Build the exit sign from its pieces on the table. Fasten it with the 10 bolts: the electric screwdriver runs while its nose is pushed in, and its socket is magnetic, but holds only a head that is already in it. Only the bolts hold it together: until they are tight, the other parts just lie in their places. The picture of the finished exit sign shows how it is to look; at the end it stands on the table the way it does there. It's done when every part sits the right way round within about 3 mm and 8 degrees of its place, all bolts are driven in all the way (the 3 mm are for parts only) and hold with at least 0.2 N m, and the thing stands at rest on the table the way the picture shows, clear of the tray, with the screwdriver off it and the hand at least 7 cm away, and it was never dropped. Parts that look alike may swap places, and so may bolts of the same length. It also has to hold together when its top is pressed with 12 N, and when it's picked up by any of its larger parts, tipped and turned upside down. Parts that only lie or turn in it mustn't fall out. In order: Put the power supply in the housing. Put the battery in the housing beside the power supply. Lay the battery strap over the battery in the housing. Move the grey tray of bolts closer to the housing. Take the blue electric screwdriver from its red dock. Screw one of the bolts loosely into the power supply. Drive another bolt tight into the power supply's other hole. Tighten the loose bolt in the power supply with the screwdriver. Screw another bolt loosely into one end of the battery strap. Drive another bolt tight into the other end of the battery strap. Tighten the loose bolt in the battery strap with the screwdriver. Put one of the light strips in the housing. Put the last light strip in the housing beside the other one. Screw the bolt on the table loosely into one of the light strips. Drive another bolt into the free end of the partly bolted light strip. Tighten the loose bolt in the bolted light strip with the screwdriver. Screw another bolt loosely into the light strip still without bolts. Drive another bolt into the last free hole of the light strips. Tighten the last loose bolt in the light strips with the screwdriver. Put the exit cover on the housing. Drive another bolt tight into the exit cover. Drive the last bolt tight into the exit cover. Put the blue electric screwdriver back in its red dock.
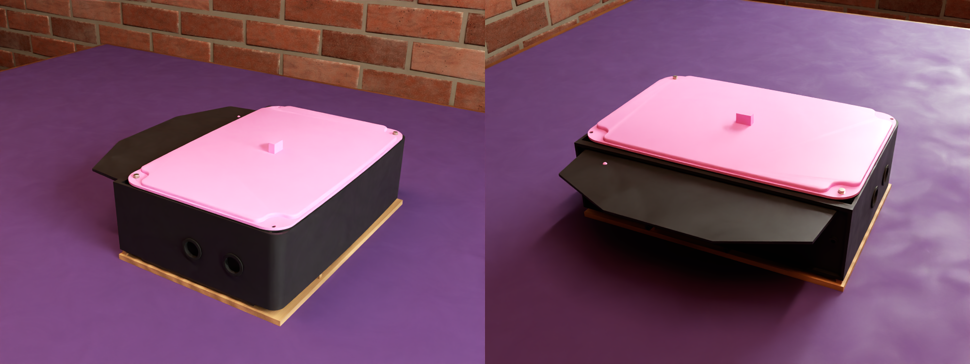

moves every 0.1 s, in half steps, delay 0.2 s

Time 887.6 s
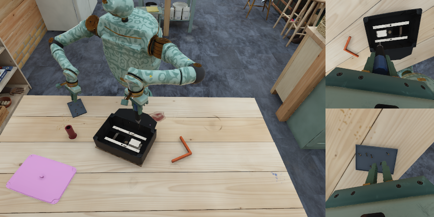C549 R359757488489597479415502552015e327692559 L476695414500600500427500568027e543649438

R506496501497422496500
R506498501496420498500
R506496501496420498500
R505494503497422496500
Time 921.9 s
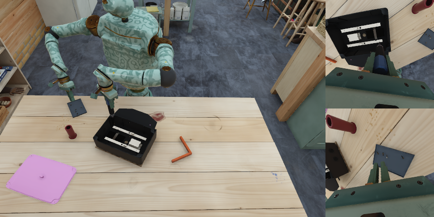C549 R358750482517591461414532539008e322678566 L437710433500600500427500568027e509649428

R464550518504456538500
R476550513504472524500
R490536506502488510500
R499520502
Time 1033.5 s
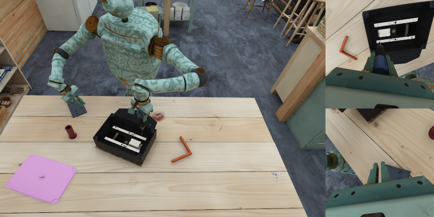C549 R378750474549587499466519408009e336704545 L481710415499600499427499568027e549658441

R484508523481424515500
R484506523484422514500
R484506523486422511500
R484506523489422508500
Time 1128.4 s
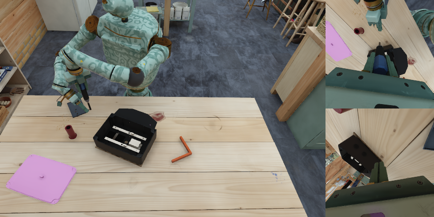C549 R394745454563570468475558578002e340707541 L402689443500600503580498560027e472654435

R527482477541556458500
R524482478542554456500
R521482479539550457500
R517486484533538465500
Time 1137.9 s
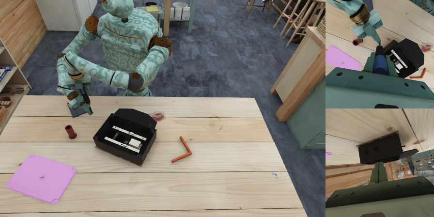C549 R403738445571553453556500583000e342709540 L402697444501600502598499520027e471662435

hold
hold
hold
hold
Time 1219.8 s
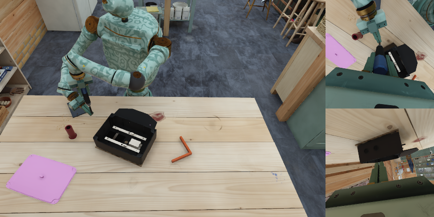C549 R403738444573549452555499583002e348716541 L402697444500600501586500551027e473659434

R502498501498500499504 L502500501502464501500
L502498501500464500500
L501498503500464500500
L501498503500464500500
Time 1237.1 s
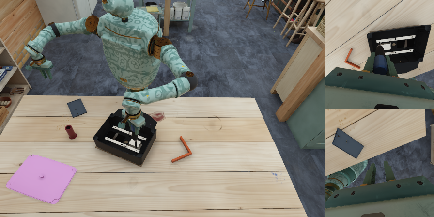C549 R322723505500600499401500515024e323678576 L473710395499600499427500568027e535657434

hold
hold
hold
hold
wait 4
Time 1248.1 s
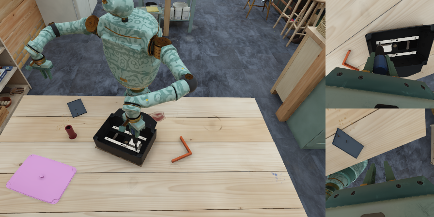C549 R322723505500600499401500515024e323678576 L473718396499600498427500568027e536661434

hold
hold
hold
L499500502503500499500
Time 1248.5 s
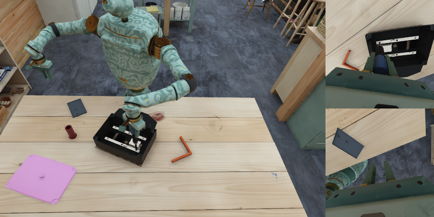C549 R322723505500600499401500515024e323678576 L473718396499600498427500568027e536661434

hold
hold
hold
hold
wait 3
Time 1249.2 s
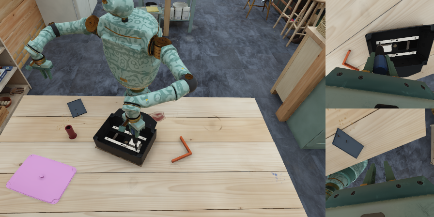C549 R322723505500600499401500515024e323678576 L472718396499600498427501568027e536661434

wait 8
L501502503
L500504500
L501506498
L501510498
L500510500
hold
hold
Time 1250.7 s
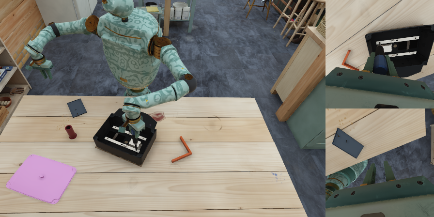C549 R322723506500600499401500515024e323678576 L472719395499600499427500568027e535661434

hold
hold
L500506500
hold
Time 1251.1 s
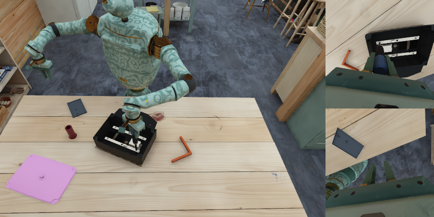C549 R322723506500600499401500515024e323678576 L472719395499600499427500568027e535661433

hold
L502506501
hold
hold
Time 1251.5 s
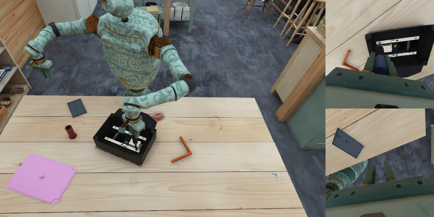C549 R322723506500600499401500515024e323678576 L472719395499600499427500568027e535661433

L500506500
hold
hold
L502506501
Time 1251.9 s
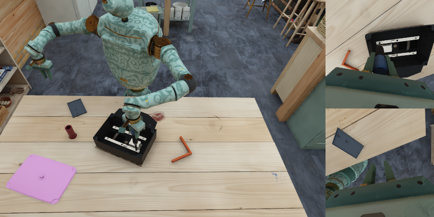C549 R322723506500600499401500515024e323678576 L472719395499600499427500568027e535661433

hold
L500506500
hold
L500506500
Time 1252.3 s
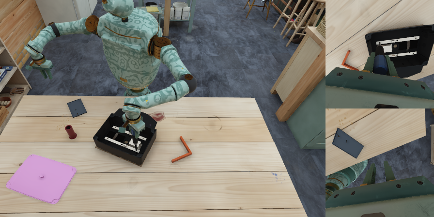C549 R322723506500600499401500515024e323678576 L472719395499600499427500568027e535661434

L502508501
hold
hold
hold
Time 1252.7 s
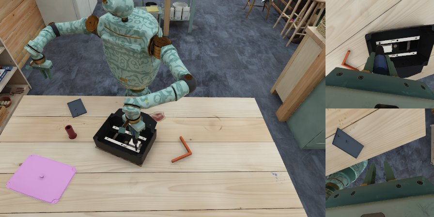C549 R322723506500600499401500515024e323678576 L473720395499600499427500568027e535662434

hold
hold
hold
hold
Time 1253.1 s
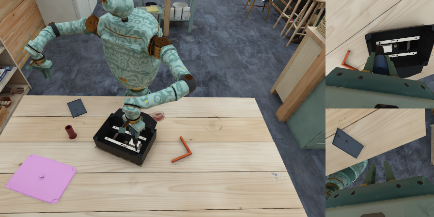C549 R322723506500600499401500515024e323678576 L473720395499600499427500568027e535662434

hold
hold
hold
hold
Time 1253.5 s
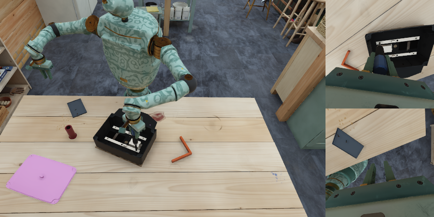C549 R322723506500600499401500515024e323678576 L473720395499600499427500568027e535662434

L500500500
L502496501
L502494501
L500494500
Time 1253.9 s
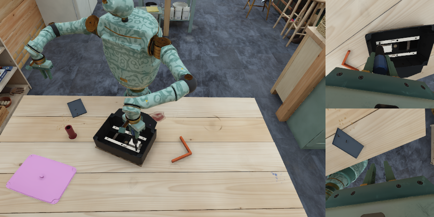C549 R322723505500600499401500515024e323678576 L473719395499600499427500568027e535661434

L500494500
hold
hold
hold
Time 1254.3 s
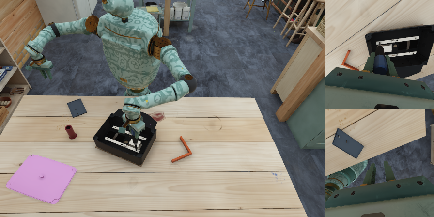C549 R322723505500600499401500515024e323678576 L473719395499600499427500568027e535661434

hold
hold
hold
hold
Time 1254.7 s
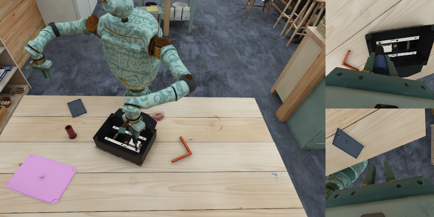C549 R322723505500600499401500515024e323678576 L473719395499600499427500568027e535661434

hold
hold
hold
hold
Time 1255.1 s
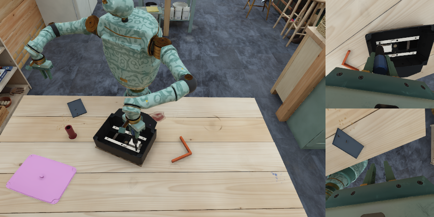C549 R322723505500600499401500515024e323678576 L473719395499600499427500568027e535661434

hold
hold
hold
L501490503
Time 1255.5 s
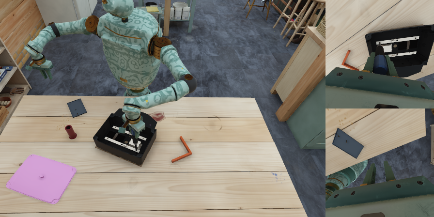C549 R322723505500600499401500515024e323678576 L473719395499600499427500568027e535661434

L501480503
L482476509
L450484524
L421490534
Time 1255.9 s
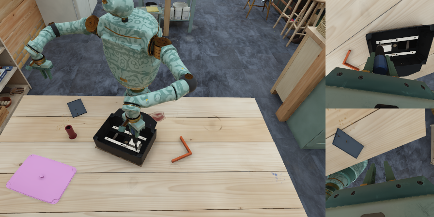C549 R323723505500600499401500515024e323678576 L471716396499600499427500568027e534660433

L405494540
L402494541
L406494541
L407494539
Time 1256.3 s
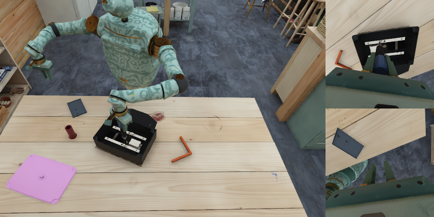C549 R322723505500600499401500515024e323678576 L449715405500600499427500568027e520658429

L405498538
L419504534
L449512522
L477512511
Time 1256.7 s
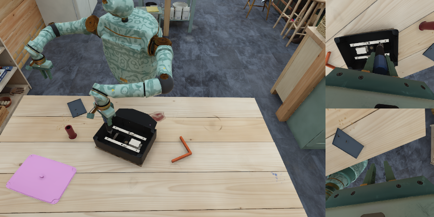C549 R322723505500600499401500515024e323678576 L432715412500600499427500568027e503657428

hold
L499498502
hold
hold
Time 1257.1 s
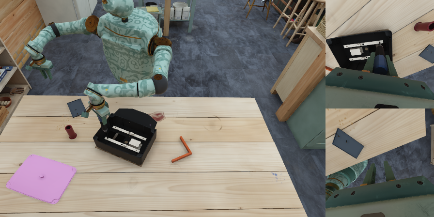C549 R322723505500600499401500515024e323678576 L429717414499600499427500568027e500658428

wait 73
L500498500
L500502500
L498504499
L500506500
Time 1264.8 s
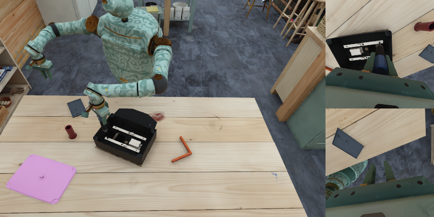C549 R322723505500600499401500515024e323678576 L429717413499600499427500568027e500658428

L502508501
L502510501
L502510501
hold
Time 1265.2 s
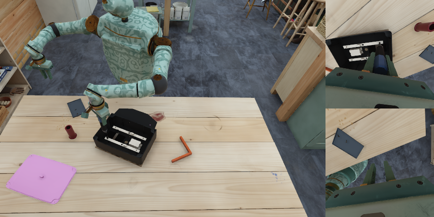C549 R322723506500600499401500515024e323678576 L429718413499600499427500568027e500659428

hold
hold
L502506501
hold
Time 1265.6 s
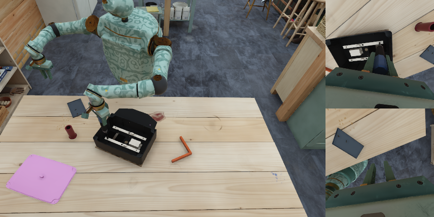C549 R322723506500600499401500515024e323678576 L429719413499600499427500568027e500659428

L502508501
hold
hold
hold
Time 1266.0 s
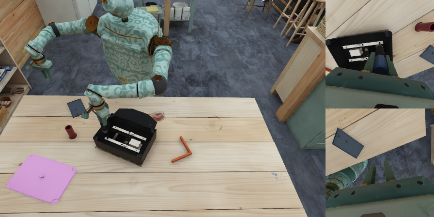C549 R322723506500600499401500515024e323678576 L429719413499600499427500568027e500659428

L500508500
hold
hold
L502508501
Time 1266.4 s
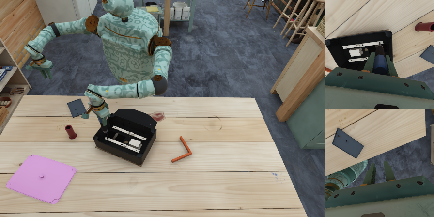C549 R322723506500600499401500515024e323678576 L429719413499600499427500568027e500660428

hold
hold
hold
hold
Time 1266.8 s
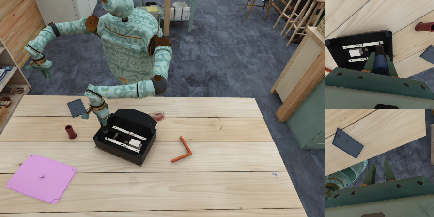C549 R322723506500600499401500515024e323678576 L429720413499600499427500568027e500660428

hold
hold
hold
hold
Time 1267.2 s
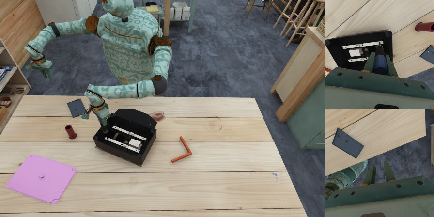C549 R322723506500600499401500515024e323678576 L429720413499600499427500568027e500660428

L500504500
L500498500
L500496500
L501496503
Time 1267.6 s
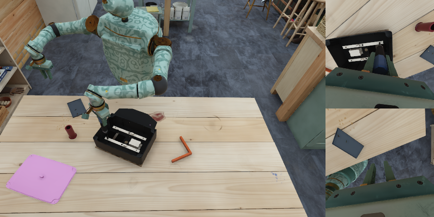C549 R322723506500600499401500515024e323678576 L429719413499600499427500568027e500659428

L501494503
hold
hold
hold
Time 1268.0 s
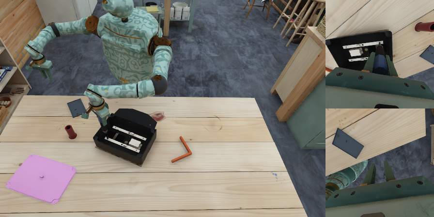C549 R322723505500600499401500515024e323678576 L429719413499600499427500568027e500659428

hold
hold
hold
hold
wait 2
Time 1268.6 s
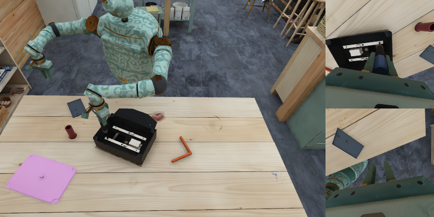C549 R322723505500600499401500515024e323678576 L429719413499600499427500568027e500659428

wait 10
L500498500
hold
hold
hold
L501496503499500502500
hold
hold
